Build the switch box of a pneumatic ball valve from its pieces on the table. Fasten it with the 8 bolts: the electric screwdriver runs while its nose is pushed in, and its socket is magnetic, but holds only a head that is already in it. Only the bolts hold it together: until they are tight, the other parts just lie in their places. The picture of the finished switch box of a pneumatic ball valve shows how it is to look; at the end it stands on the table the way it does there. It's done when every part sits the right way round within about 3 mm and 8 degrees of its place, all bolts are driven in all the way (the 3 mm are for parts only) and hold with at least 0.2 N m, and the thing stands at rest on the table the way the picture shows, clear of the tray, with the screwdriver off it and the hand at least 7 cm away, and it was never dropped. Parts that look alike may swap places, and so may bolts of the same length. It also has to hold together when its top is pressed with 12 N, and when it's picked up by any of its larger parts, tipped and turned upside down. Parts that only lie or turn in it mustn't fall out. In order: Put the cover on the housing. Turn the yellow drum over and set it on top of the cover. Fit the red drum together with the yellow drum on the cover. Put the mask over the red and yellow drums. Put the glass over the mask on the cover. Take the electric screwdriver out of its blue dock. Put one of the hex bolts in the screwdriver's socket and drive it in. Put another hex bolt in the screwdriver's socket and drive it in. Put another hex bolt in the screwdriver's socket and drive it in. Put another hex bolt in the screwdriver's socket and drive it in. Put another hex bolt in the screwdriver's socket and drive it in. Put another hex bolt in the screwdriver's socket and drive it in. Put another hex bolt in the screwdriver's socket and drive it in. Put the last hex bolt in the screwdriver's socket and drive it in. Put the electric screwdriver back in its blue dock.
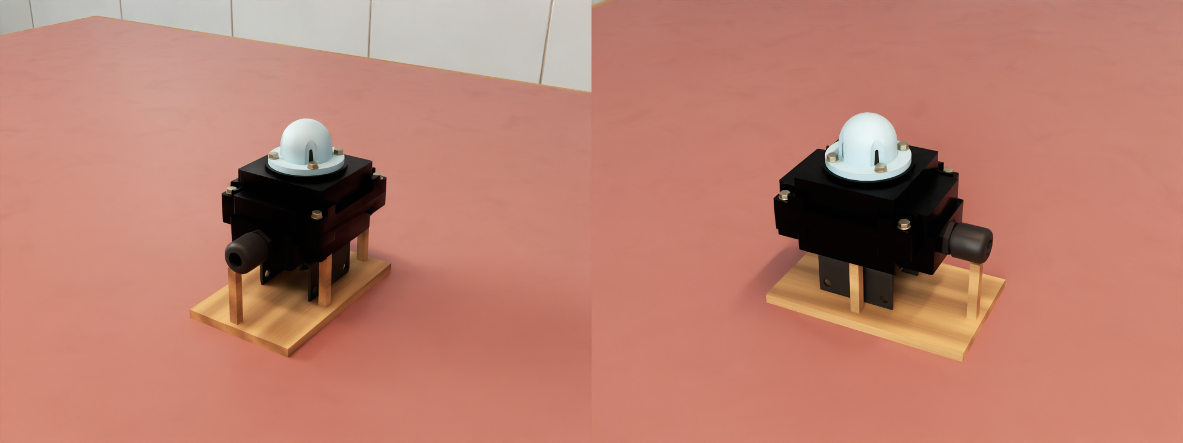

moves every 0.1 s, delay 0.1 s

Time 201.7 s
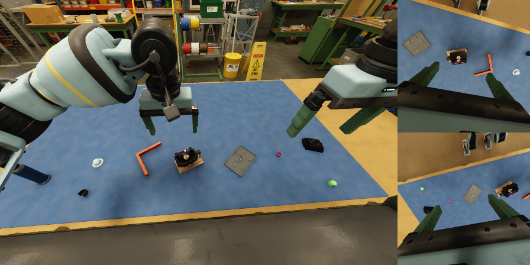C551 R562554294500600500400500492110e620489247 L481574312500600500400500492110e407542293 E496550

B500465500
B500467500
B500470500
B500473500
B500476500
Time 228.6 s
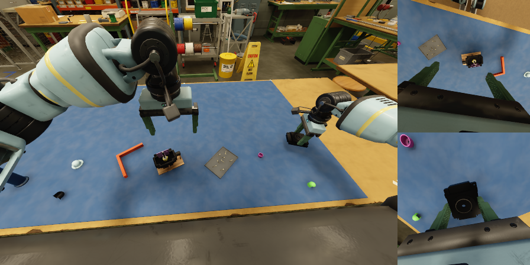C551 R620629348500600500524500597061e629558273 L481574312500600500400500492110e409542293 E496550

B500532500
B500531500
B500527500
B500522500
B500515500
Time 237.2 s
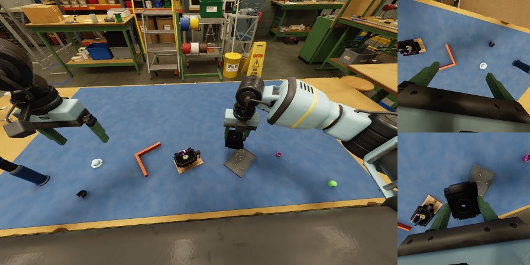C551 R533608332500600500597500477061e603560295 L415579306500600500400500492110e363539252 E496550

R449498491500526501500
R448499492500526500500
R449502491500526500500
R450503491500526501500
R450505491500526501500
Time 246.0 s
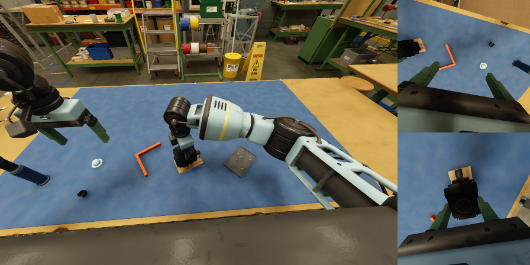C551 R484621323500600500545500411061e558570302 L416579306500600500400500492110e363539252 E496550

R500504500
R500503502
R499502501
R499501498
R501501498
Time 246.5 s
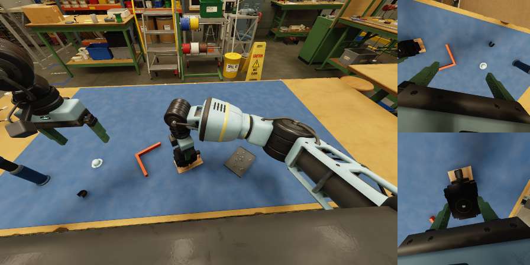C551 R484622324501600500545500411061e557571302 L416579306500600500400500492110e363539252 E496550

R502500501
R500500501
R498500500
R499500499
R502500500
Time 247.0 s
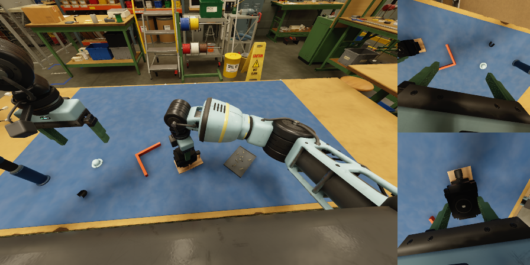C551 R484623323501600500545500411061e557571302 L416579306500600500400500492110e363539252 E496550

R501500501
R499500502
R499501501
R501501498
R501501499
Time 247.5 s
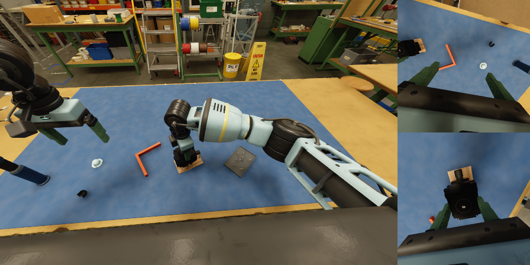C551 R484623323500600500545500411061e557571302 L416579306500600500400500492110e363539252 E496550

R500500502
R499500501
R499500499
R500501499
R502501501
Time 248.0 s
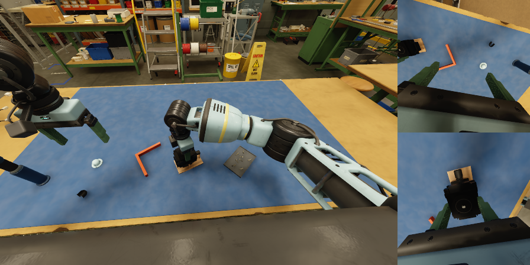C551 R484623323501600501545500411061e557571302 L416579306500600500400500492110e363539252 E496550

hold
R500501501
hold
hold
hold
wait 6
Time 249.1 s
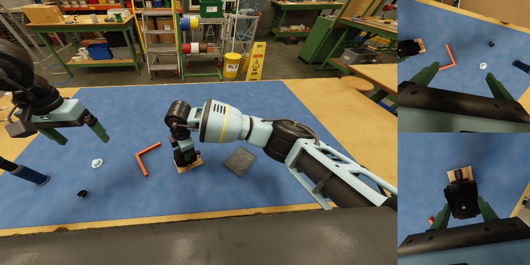C551 R484624324500600500545500411061e557572302 L416579306500600500400500492110e363539252 E496550

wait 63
R500500500500501500500
R500501500
R500502500500501500500
hold
R500501500
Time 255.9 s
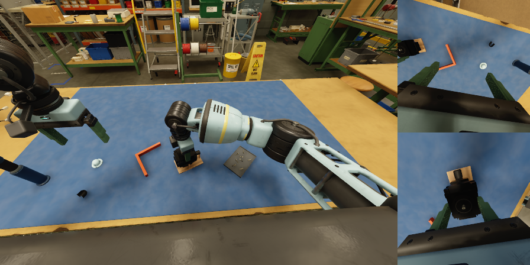C551 R484624323500600500544500410061e557572302 L416579306500600500400500492110e363539252 E496550

R500501500
R500501500
R500501500
R500501500
R500501500
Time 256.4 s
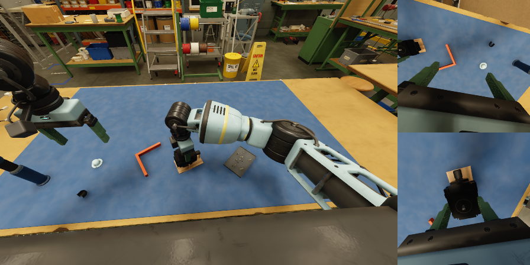C551 R484625323500600500544500410061e557572302 L416579306500600500400500492110e363539252 E496550

R500501500
R500501500
R500501500
R500501500
R500501500
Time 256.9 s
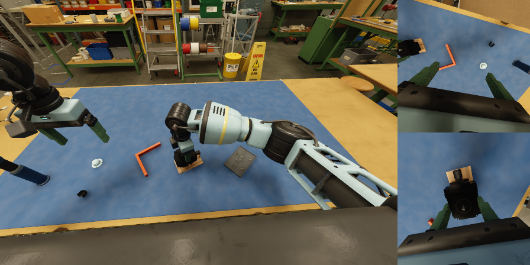C551 R484626323500600500544500410061e557572302 L416579306500600500400500492110e363539252 E496550

hold
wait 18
R500500500
R500501500
hold
R500501500
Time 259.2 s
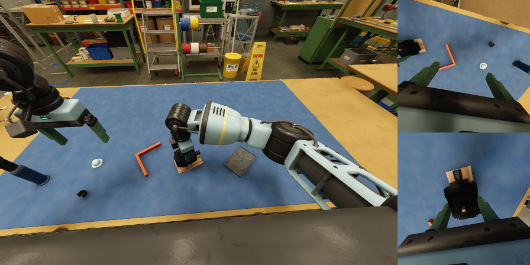C551 R484626323500600500544500410061e557573301 L416579306500600500400500492110e363539252 E496550

R500501500
R500501500
R500501500
hold
R500501500
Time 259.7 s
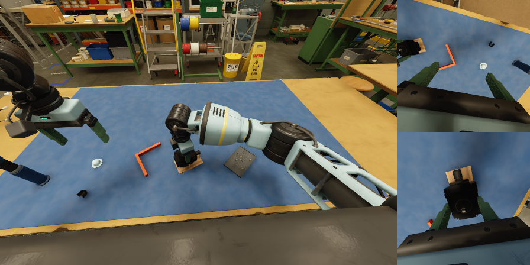C551 R484627323500600500544500410061e557573301 L416579306500600500400500492110e363539252 E496550

hold
R500501500
hold
hold
R500500500
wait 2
Re499508497
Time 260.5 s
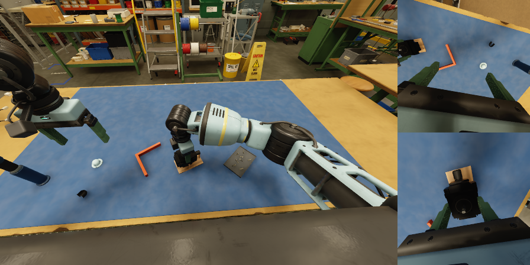C551 R484628323500600500544500410061e557573301 L416579306500600500400500492110e363539252 E496550

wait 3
R500500500
R500501500
hold
R500501500
hold
R500502500
hold
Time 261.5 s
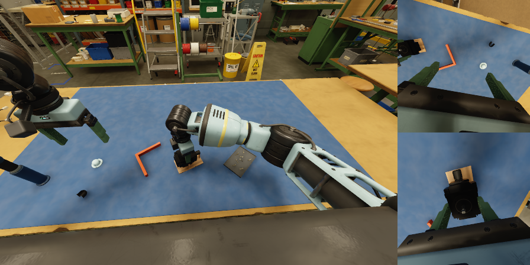C550 R484628323500600501544500410061e557575300 L416579306500600500400500492110e363539252 E496550

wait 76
R500502500499500500515
hold
hold
hold
hold
R500499500
R500497500
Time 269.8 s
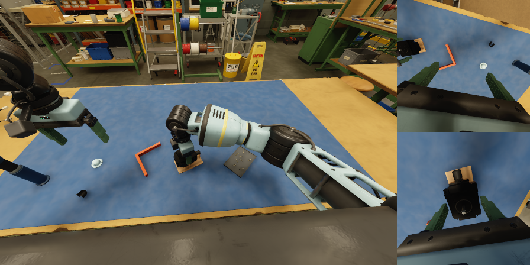C551 R484628323500600500544500410076e557576300 L416579306500600500400500492110e363539252 E496550

R500494500
R500490500
R500482500
R500476501
R500479500
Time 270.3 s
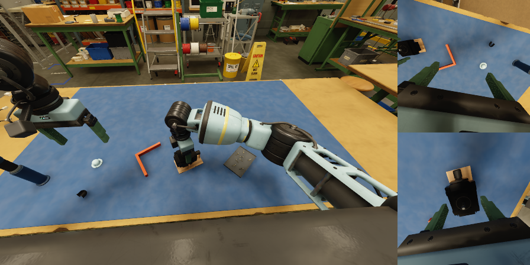C551 R484623323500600500544500410076e557573301 L416579306500600500400500492110e363539252 E496550

R500485499
R500492500
hold
hold
hold
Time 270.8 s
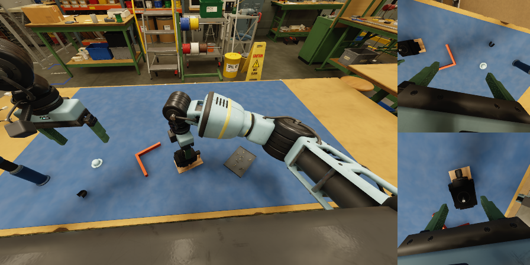C551 R484616323500600500544500410076e557570302 L416579306500600500400500492110e363539252 E496550

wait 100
R501498500500500500462
R503494500
R510491501500501500500
R522490503500502500500
R534491505500503500500
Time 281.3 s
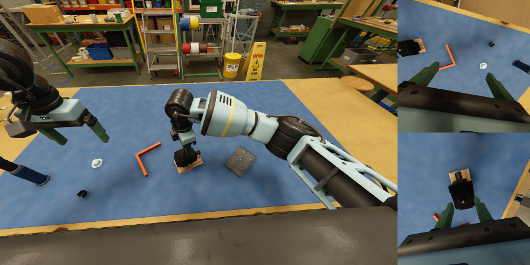C551 R487613324500600500543500410041e559569303 L416579306500600500400500492110e363539252 E496550

R544493505500503500500
R550497504500504500500
R550500504500504500500
R550502504500504500500
R550504504499504500500
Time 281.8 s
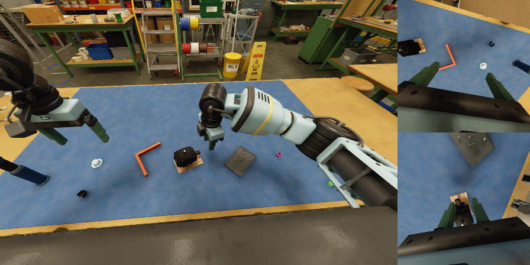C551 R512611326500600501537501407038e581569301 L416579306500600500400500492110e363539252 E496550

R550505505499504500500
R551505505500504500500
R550506505500504499500
R549507505500504499500
R549508504500504500500
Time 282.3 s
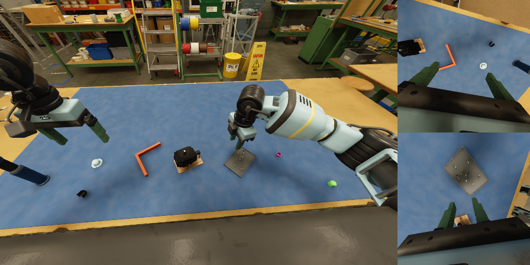C551 R539614329500600500529500404038e603569292 L416579306500600500400500492110e363539252 E496550

R551509504500504500500
R551510504500504500500
R551511505500505500500
R550512505500505500500
R549512505500504500500
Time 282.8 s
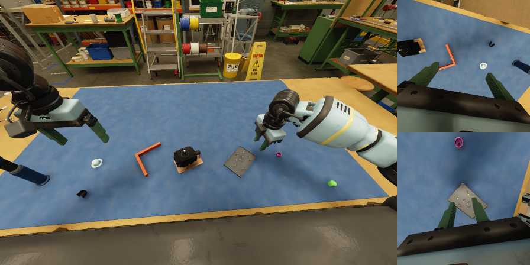C551 R567620332500600500521500402038e621567279 L416579306500600500400500492110e363539252 E496550

R548514504500504500500
R547517504500504500500
R545519503500503499500e512494485
R538518503500503499500
R529517503
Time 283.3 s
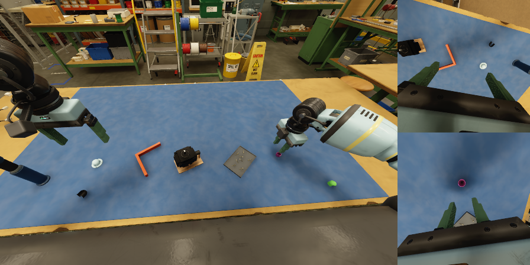C551 R592628334500600500515500401038e630565268 L416579306500600500400500492110e363540252 E496550

R516515501500501500500
R507510500
R503505500
hold
hold
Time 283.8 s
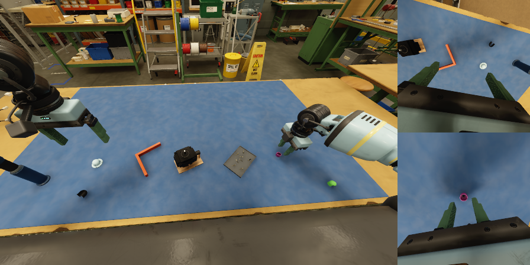C551 R599634335500600500513500401038e631566266 L416579306500600500400500492110e363539252 E496550

R499500500
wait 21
R500503500
R500507500
R499513500
R500519499
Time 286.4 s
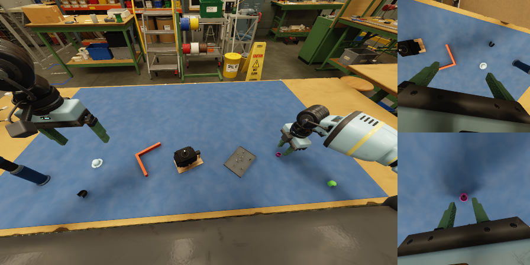C551 R599636335500600500513500401038e631566266 L416579306500600500400500492110e363539252 E496550

R500520499
R500517500
R500511501
R500507500
R500503500
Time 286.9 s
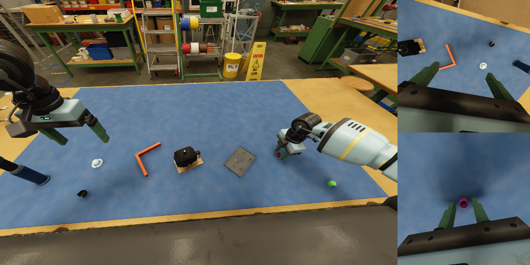C551 R599644335500600500513500401038e629570267 L416579306500600500400500492110e363539252 E496550

hold
R500500500500500500462
hold
hold
hold
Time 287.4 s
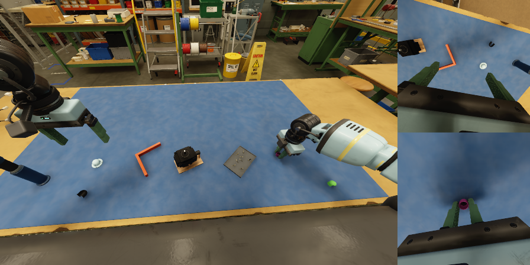C551 R599645335500600500513500401021e629570267 L416579306500600500400500492110e363539252 E496550

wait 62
R500497500 L501499501500499499460
R500492500 L504496502500498498460
R497484501500499502500 L510494504500495495460
R490476501500495505500 L519496508500489489460
R480472502500490510500 L527501512499484484460
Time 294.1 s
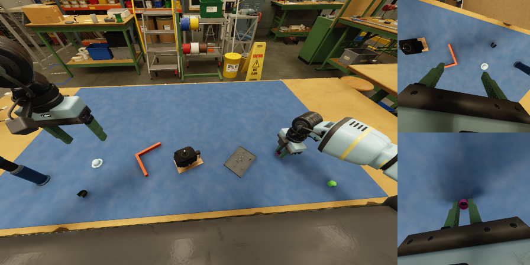C551 R598642335499600500513500401021e630569266 L418578307504600500401504488080e363539253 E496550

R468471504500484517500 L533505515498481480472e503505505
R460474505502480522500 L537507516497480478500
R457476505504479523500 L539508517495479478500
R456478504505479523500 L539509516493479477500
R456478504507479524500 L539508516492480477500
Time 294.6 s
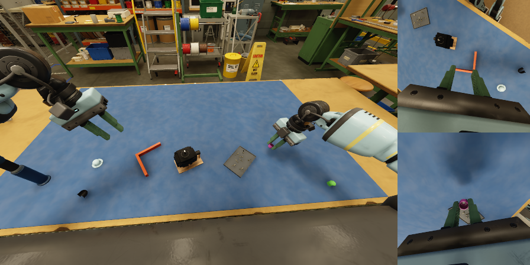C551 R581627337468595498541512410021e629568268 L436581315538592502418535454038e365544256 E496550

R456479504509480524500 L539509516490482477500
R457479504511482524500 L539509517488483477500e507517510
R457479504513484524500 L539509517487484477500
R457479503514485524500 L538509517486485477500
R457478504515486524500e486515506 L538509516485486477500
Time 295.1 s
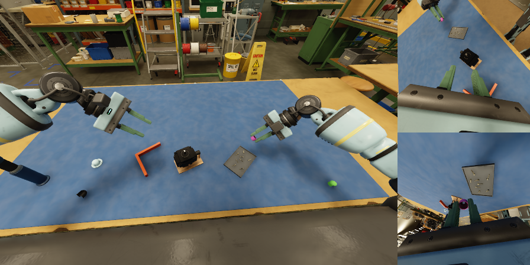C551 R557615338431572495557549434021e625573270 L457585324572569504458549423038e369552261 E496550

R457480504516487524500 L538510516484488477500
R456480504517488524500 L538509516484489476500
R456481504518490524500 L539510516483491477500
R455479504519493524500 L539509516482493477500
R455480504519495524500 L539509515482494478500
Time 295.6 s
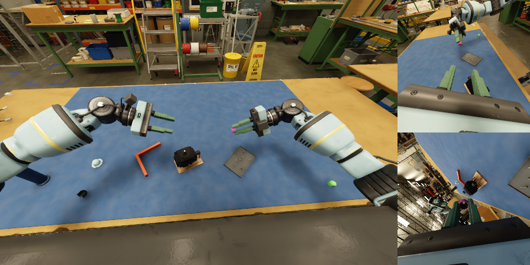C551 R533604340407537492537587468021e615585274 L478590333594535507495531405038e379569268 E496550

R457483503518496522500 L537509514483496480500
R460485503515498518500 L533507513485497483500
R467489502511499513500 L527505509489498487500e528520507
R478494500506500508500 L519503505495499493500
R488497499503500504500 L512502502498500497500
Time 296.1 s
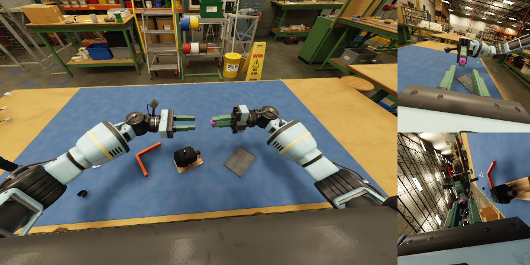C551 R511595342400504492504600497021e598597277 L496594340600503508508502400038e397586273 E496550

R495499499
R499500500
hold
hold
hold
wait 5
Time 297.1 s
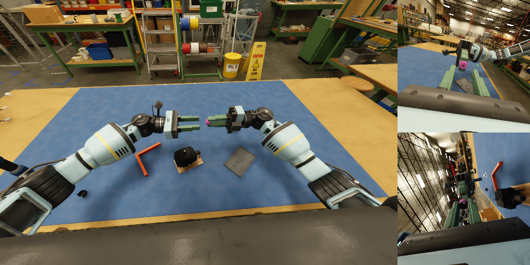C551 R507594342400500492500600500021e596598277 L499594341600500508508500400038e400587274 E496550

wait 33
L502500501
L506500501500499500500
L510499501
L515499501
L516500502
L515500502
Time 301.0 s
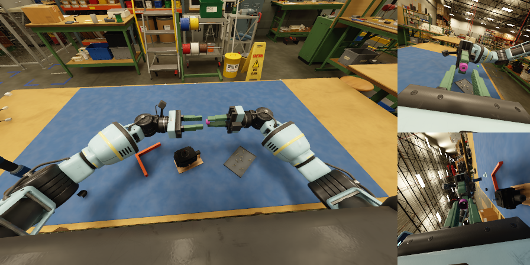C551 R507594342400500492500600500021e596598277 L504594341600500508508500400038e403588275 E496550

L512500501
L507500500
L504500500
hold
hold
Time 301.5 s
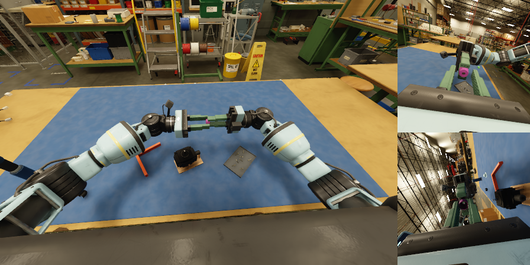C551 R507594342400500492500600500021e596598277 L509594342600500508508500400038e406588277 E496550

L499501500500500500462
hold
hold
hold
hold
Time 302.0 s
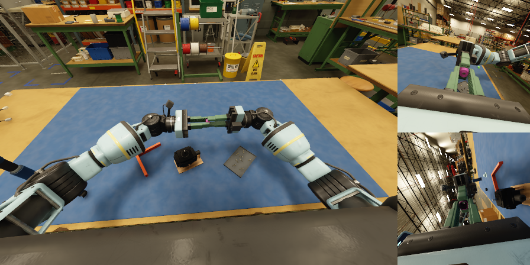C551 R507594342400500492500600500021e596598277 L509594342600500508508500400021e406588277 E496550

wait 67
R500500500500500500515
hold
hold
hold
R501500500
R503500500
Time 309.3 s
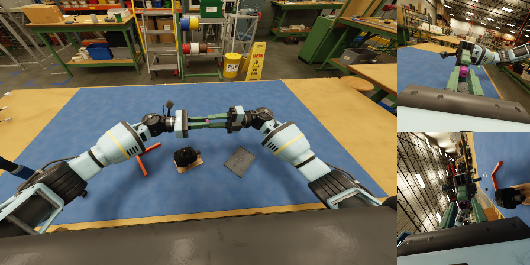C551 R507594342400500492500600500036e596598277 L509594342600500508508500400021e406588277 E496550

R507500501
R513500501
R519500500500500498500 L499500500500500501500
R527498497501500493500 L497501499499500503500
R534495493501500486500 L494503497499500507500
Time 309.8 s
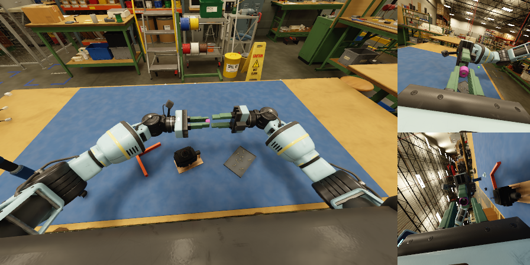C551 R513594342400501492501600500036e599597276 L509594342600501508508500400021e406588277 E496550

R536491488502500477500 L492507493498500514500
R537489485502500471500 L489510491496500521500
R537488484502500469500 L486512489495500527500
R537489483502499468500 L484515488494499530500e484433517
R537488483502499467500 L484516488494498531500
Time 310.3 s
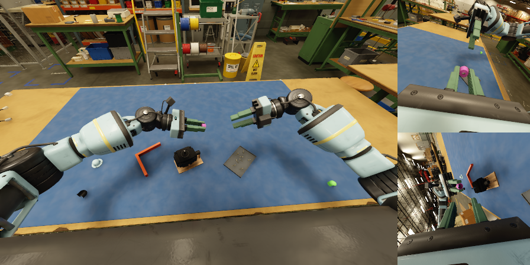C551 R532589336410543493543590503036e619579274 L504599338595531508509497400021e396572281 E496550

R538487483502500467500 L483515487494498532500
R538487483503500468500 L483515487494498532500
R537487483502499468500 L483514488495498532500
R537487482502499468500 L482513488495497532500
R536488483502500468500 L482513488495497532500
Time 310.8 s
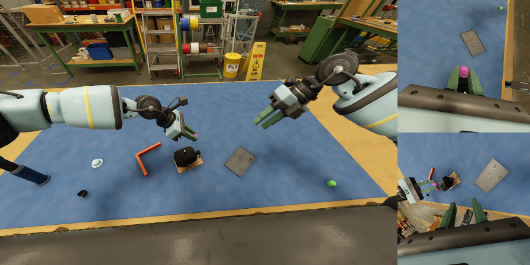C550 R553583327452587496587549507036e627560274 L495607331561579505516494402021e401537289 E496550

R532491485502500471500 L482513487496497532500e545461507
R526494488501499477500e500480504 L483513488496497530500
R518499492500499484500 L485512490497497527500e543481505
R510504495499500491500e501495502 L488515490497498521500e532496505
R503499499 L495507497500499511500e514502503
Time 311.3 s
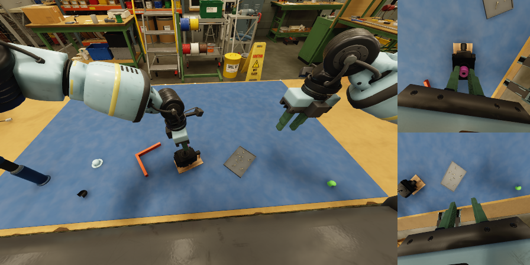C550 R569579319497600499600503508036e628550275 L485614325509600500525497403021e422519293 E496550

L499510497
R499500500500499500500
L501500500
hold
hold
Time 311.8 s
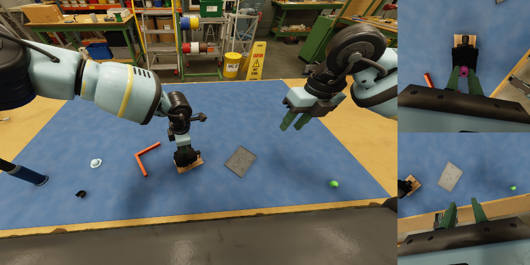C551 R570577318500600500600500508036e628548275 L483616323500600500526500403021e426519293 E496550

hold
hold
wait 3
Le493510502
Le485521503
L499501500e482528503
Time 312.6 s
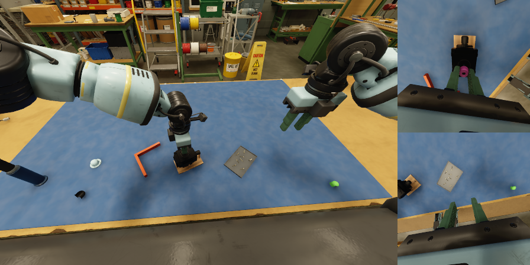C551 R570577318500600500600500508036e628547275 L483615322500600499526500403021e425519293 E496550

Le483528502
Le485534503
R500499500 Le486531501
Le489531499
Le492533498
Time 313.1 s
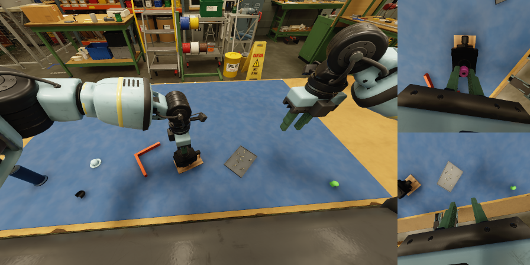C551 R570577318500600500600500508036e628548275 L483615323500600500526500403021e416536294 E496550

Le494533497
Le496534497
Le497533496
Le499531496
hold
